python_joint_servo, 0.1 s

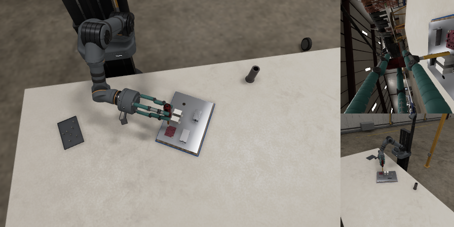R joints -78 95 47 106 66 103 53, 579 311 191, 45 89 0, 45 -23 -86, 45. Torso joints 598. Base. Camera 935 288 1002, -40 4 -92, 14 99 -2
arm.servo_j([-1.365, 1.661, 0.823, 1.857, 1.158, 1.803, 0.933])
arm.gripper.move(0.045)
torso.move(0.598)
base.move(0.000, 0.000, 0.000)

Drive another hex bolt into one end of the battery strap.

arm.servo_j([-1.335, 1.666, 0.742, 1.858, 1.096, 1.751, 0.988])
arm.gripper.move(0.030)
